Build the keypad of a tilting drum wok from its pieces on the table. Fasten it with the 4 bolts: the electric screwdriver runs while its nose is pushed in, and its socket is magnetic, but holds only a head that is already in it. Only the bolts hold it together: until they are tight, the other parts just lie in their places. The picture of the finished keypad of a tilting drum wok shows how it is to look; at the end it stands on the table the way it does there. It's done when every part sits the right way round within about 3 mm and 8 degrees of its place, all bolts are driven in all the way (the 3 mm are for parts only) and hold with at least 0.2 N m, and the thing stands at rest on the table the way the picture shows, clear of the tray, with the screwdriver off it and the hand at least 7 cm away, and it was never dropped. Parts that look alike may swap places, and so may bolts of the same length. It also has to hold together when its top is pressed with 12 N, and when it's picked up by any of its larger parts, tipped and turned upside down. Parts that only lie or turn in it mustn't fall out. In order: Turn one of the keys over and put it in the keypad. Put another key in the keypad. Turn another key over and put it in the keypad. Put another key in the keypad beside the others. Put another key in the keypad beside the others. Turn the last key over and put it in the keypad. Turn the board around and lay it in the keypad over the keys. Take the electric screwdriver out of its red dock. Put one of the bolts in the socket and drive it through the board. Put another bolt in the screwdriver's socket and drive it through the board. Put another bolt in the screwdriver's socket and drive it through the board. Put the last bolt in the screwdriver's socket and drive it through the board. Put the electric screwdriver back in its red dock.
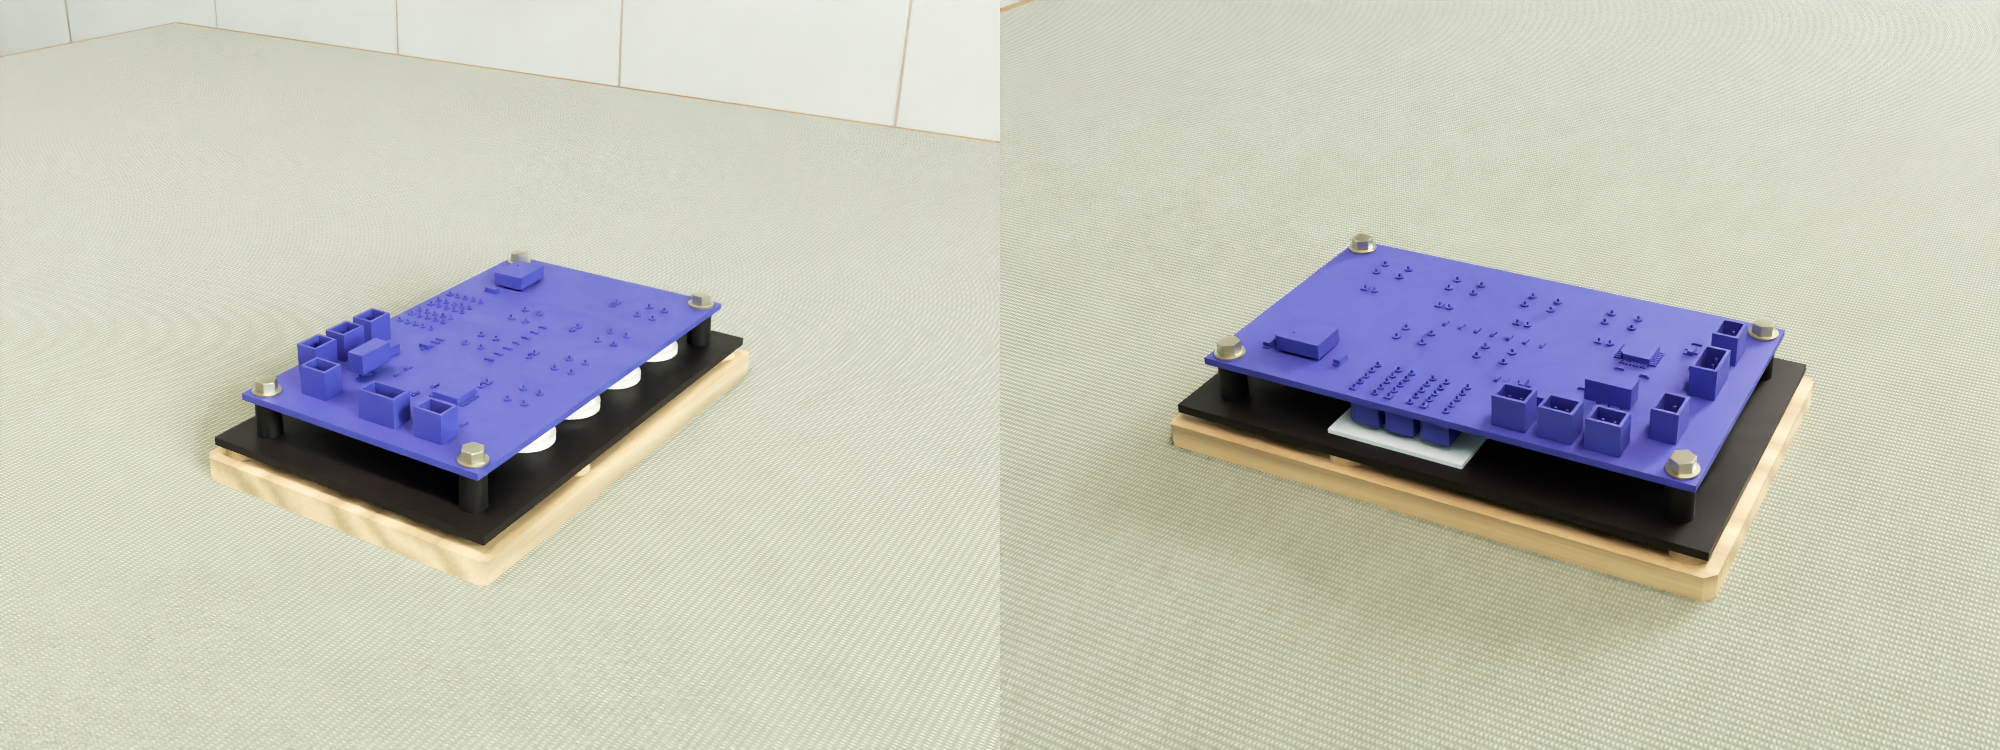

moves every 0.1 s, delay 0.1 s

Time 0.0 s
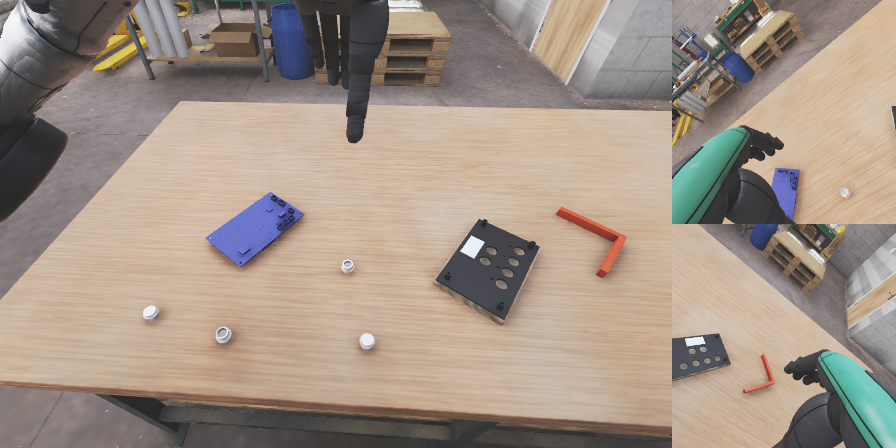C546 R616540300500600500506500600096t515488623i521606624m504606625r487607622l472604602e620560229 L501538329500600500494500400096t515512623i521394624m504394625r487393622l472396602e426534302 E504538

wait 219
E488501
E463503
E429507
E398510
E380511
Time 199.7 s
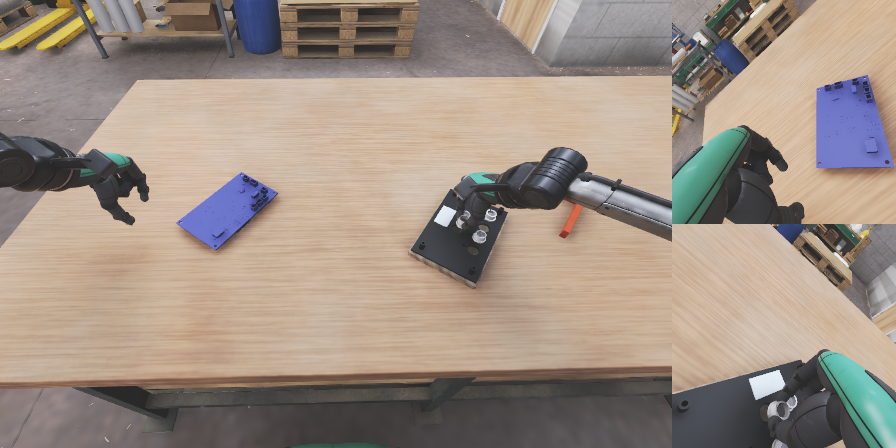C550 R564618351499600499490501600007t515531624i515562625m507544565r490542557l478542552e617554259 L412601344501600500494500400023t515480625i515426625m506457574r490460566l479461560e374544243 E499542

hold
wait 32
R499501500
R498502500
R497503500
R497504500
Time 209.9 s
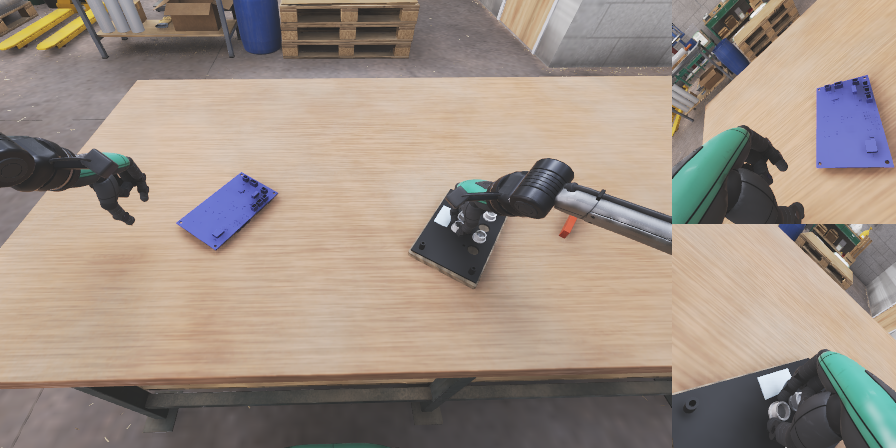C550 R562622351499600500490500600010t515529624i515564625m507544565r490542557l478542552e616556260 L412601344501600500494500400023t515480625i515426625m506457574r490460566l479461560e374544243 E499542

Rt500499500i500502500m500501504l501498503
Rm500500504r500498506l500499502
Rt500498500i500502500r500499505l501498503
Rt500498500m499500502r500500504l501498503
Rt500498500i500502500m499500502r500500502l501499503
R500499500r500500502
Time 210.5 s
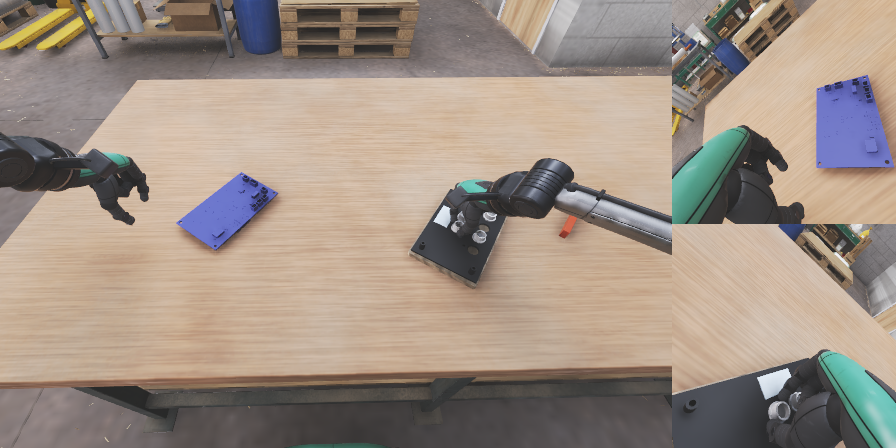C550 R562622351499600500490500600013t515527624i515566625m507544569r490541563l479539557e616556260 L412601344501600500494500400023t515480625i515426625m506457574r490460566l479461560e374544243 E499542

R500498500i499502500m500500502
R500492500m500500502l500501501
R500486500m500500502
R500481501m500500502l500500501
R501480501i500499500
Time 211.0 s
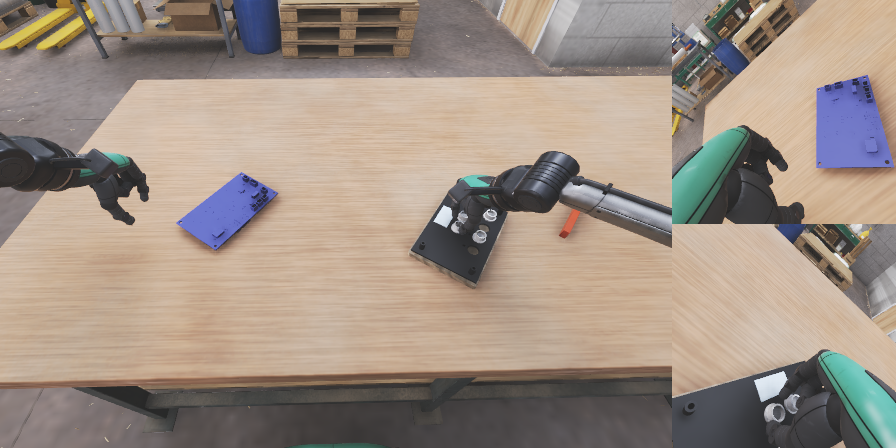C550 R562618351499600500490500600015t515526624i515569625m506544572r490541565l479539559e617555260 L412601344501600500494500400023t515480625i515426625m506457574r490460566l479461560e374544243 E499542

R500484500r500499501
R500491499m500500501
R500496499
hold
hold
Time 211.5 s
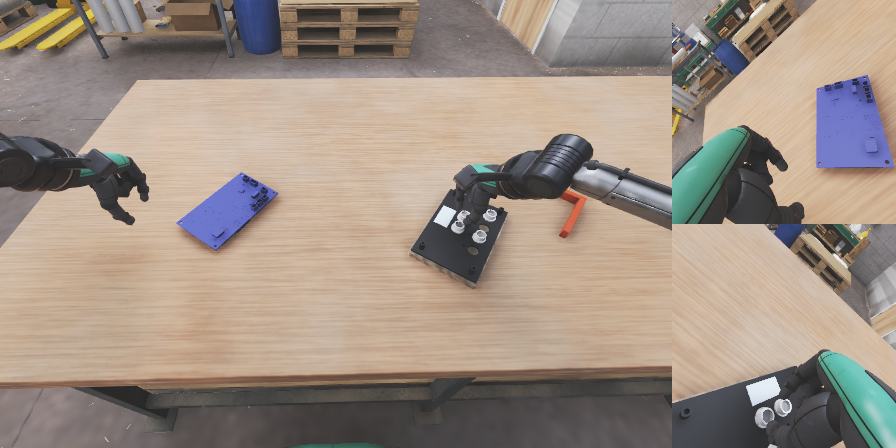C550 R562612351500600500490500600015t515526624i515568625m506544574r490540566l479539559e618553260 L412601344501600500494500400023t515480625i515426625m506457574r490460566l479461560e374544243 E499542

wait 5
B500499500
B498494500
B496486500
B494478500
B492471500
B490465500
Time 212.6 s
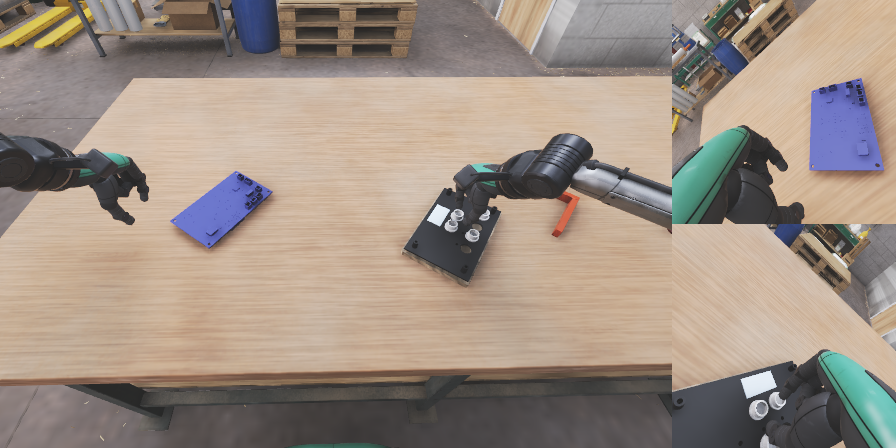C550 R563610349500600500489500599015t515526624i515568625m506544574r490540566l479539559e620551258 L414599340501600500495500400023t515480625i515426625m506457574r490460566l479461560e377542239 E499542

B489459501
B488454501
B486450501
B485447500
B485445500
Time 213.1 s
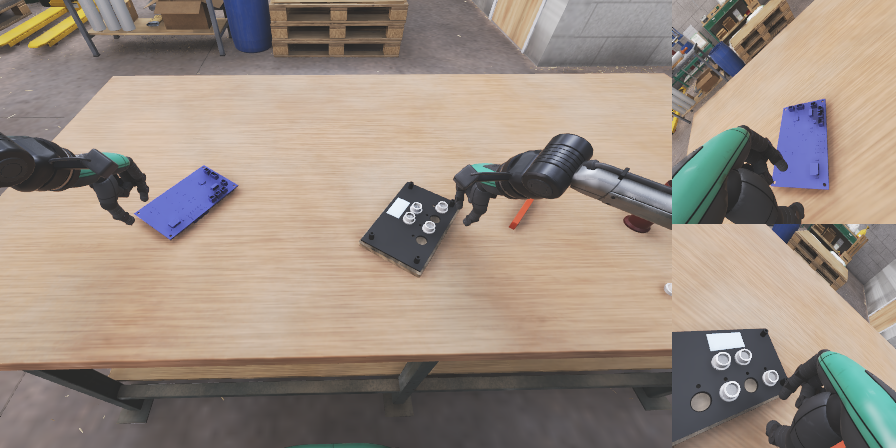C550 R563615346500600500490500600015t515526624i515568625m506544574r490540566l479539559e619556255 L413604340501600500493500400023t515480625i515426625m506457574r490460566l479461560e375547238 E499542

B485444500
B485445501
B485446501
B486449500
B487453500
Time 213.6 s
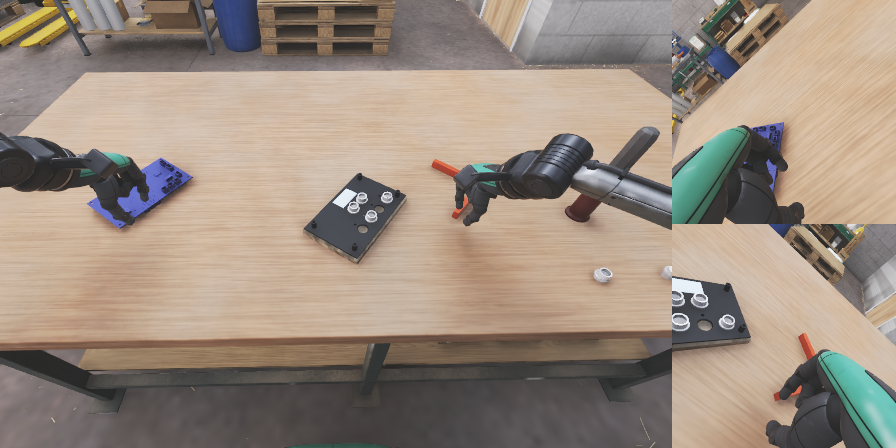C550 R566611350499600500490500599015t515526624i515568625m506544574r490540566l479539559e622552259 L417600343500600500494500400023t515480625i515426625m506457574r490460566l479461560e379543241 E499542

B489458500
B490464501
B492471500
B494477500
B496485500
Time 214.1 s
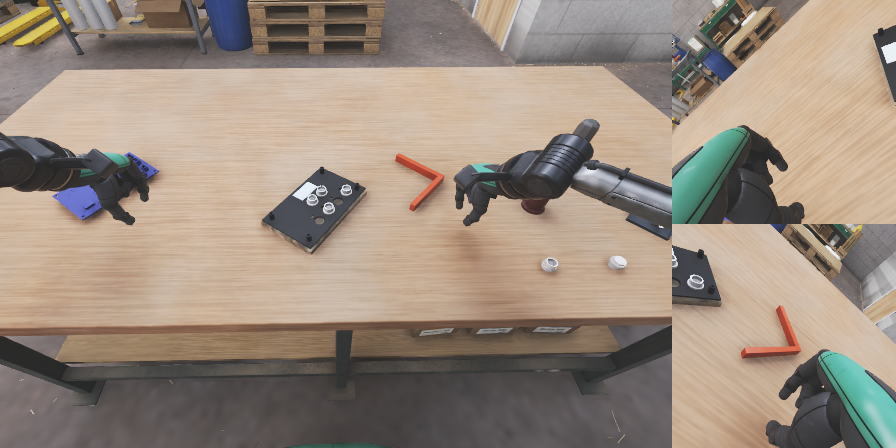C550 R566614351499600500490500599015t515526624i515568625m506544574r490540566l479539559e622554260 L417602344500600500494500400023t515480625i515426625m506457574r490460566l479461560e378545243 E499542

B498493500
hold
hold
hold
hold
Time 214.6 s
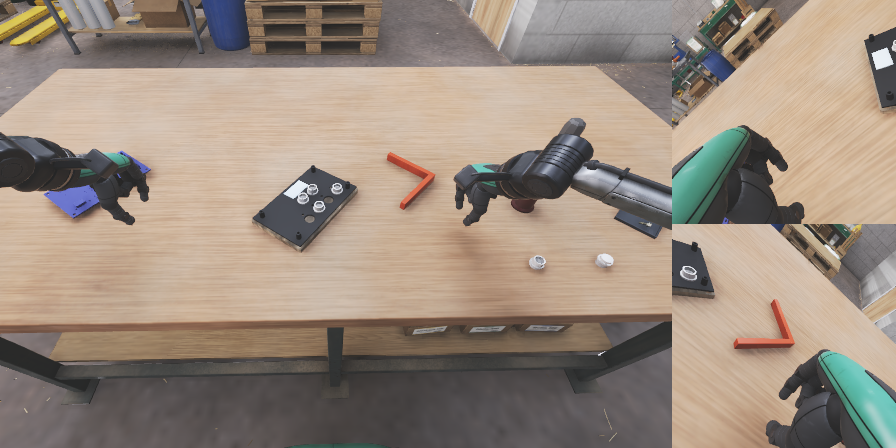C550 R561611352500600500490500600015t515526624i515568625m506544574r490540566l479539559e616552261 L411600345501600500494500400023t515480625i515426625m506457574r490460566l479461560e373543243 E499542

hold
hold
hold
hold
hold
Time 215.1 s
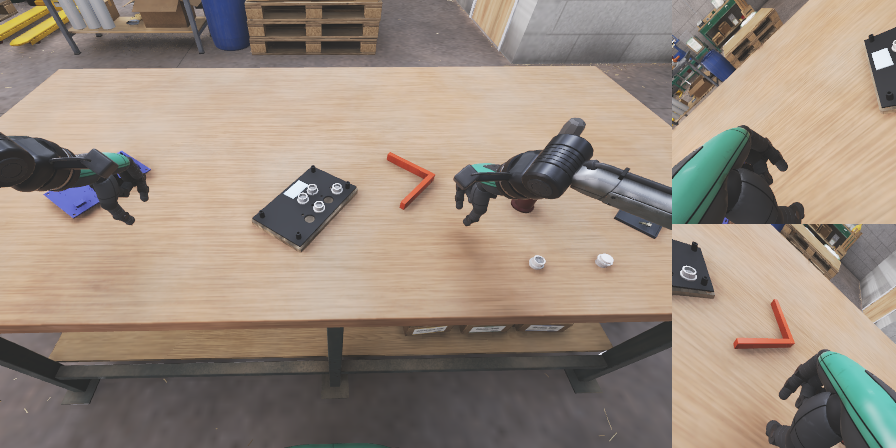C550 R561611352499600500490500600015t515526624i515568625m506544574r490540566l479539559e616552261 L411600345501600500494500400023t515480625i515426625m506457574r490460566l479461560e373543243 E499542

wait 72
Rt500499500i500501500
R501499499t500496500i500504500
R503497498500501500500t500499500i500501500
R511494493500504500500t500495500i500504500
R522491488500508500500t500499500i500501500
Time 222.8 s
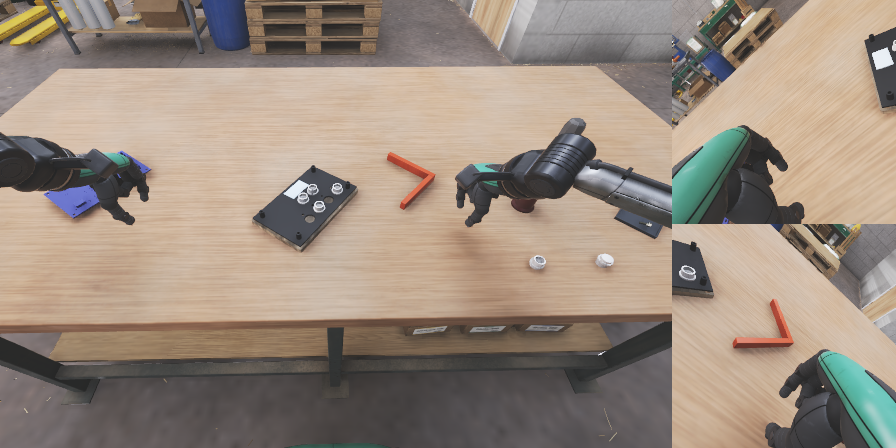C550 R562610351499600500491500600018t515524624i515570625m506544574r490540566l479539559e617552260 L411600345501600500494500400023t515480625i515426625m506457574r490460566l479461560e373543243 E499542

R533490482500511500500t500496500i500503500
R540491477500514500500i500502500
R544496474500516500500
R546503474499516500500
R542510477499515500500
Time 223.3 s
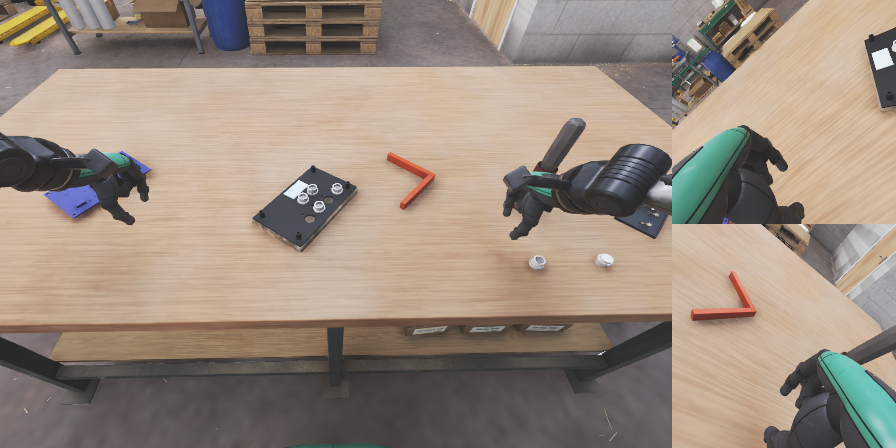C550 R581607340499600500515500599024t515520624i515574625m506544574r490540566l479539559e624543247 L411600345501600500494500400023t515480625i515426625m506457574r490460566l479461560e373543243 E499542

R536516480500513500500
R526519486500509500500
R516517492500505500500
R507513497499503499500
R503508499
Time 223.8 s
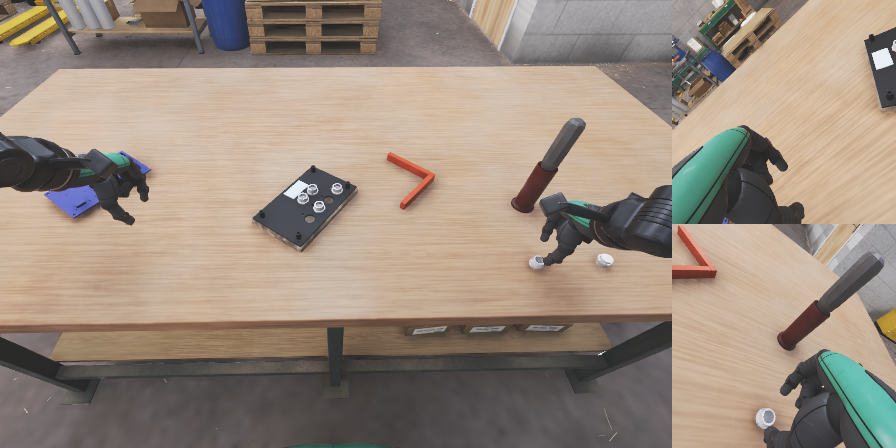C550 R595615332499600500532500595024t515520624i515574625m506544574r490540566l479539559e626536238 L411600345501600500494500400023t515480625i515426625m506457574r490460566l479461560e373543243 E499542

R500503500500500500500
R500500500
hold
hold
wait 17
R500502500
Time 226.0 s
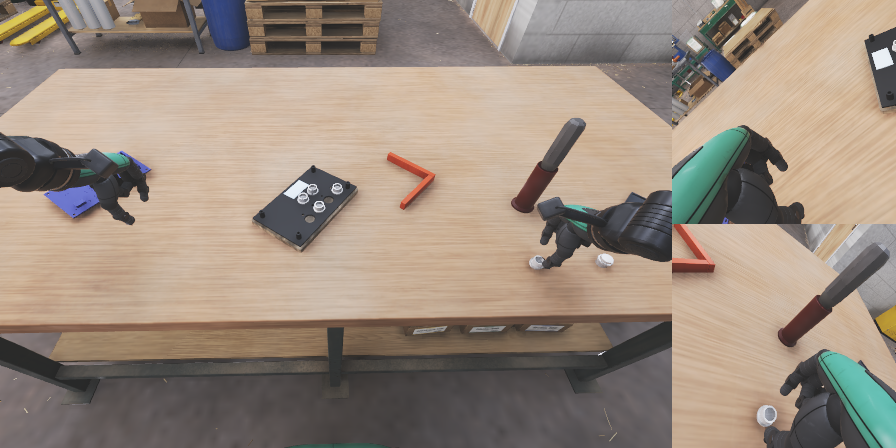C550 R596616332499600500532500595024t515520624i515574625m506544574r490540566l479539559e626537238 L411600345501600500494500400023t515480625i515426625m506457574r490460566l479461560e373543243 E499542

R500505500
R500510500
R500513500
R500513499
R500510499
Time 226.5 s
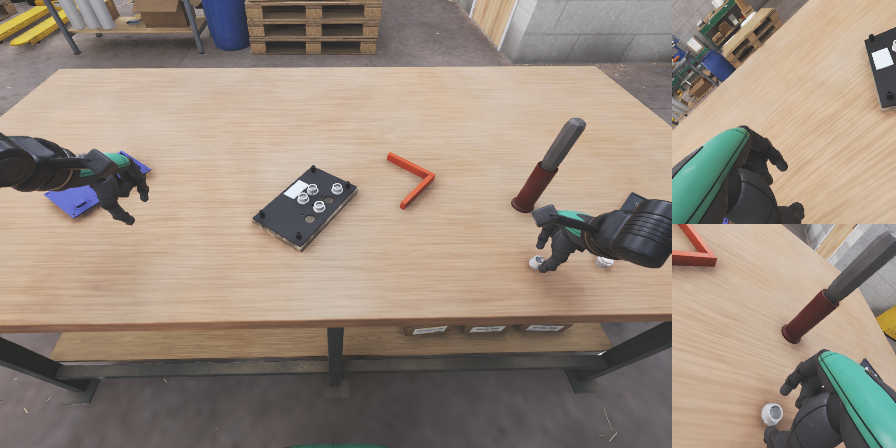C550 R596621332499600500532500595024t515520624i515574625m506544574r490540566l479539559e626539239 L411600345501600500494500400023t515480625i515426625m506457574r490460566l479461560e373543243 E499542

R500506499
hold
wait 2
Rt501505500i500495500
R500500500
Rt500505500i500495500
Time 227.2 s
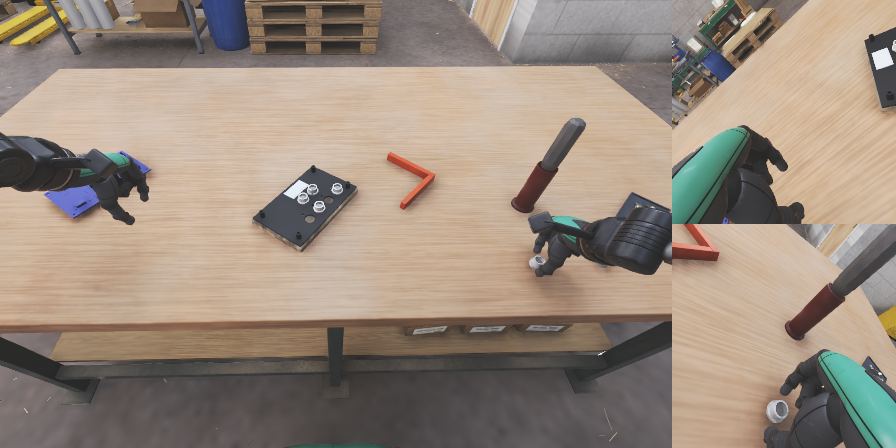C550 R596623332499600500532500595023t515520624i515573625m506544574r490540566l479539559e626540240 L411600345501600500494500400023t515480625i515426625m506457574r490460566l479461560e373543243 E499542

Rt500504500i500495500
Rt500503500i500495500
Rt500503500i500495500
Rt500504500i500495500
Ri500495500
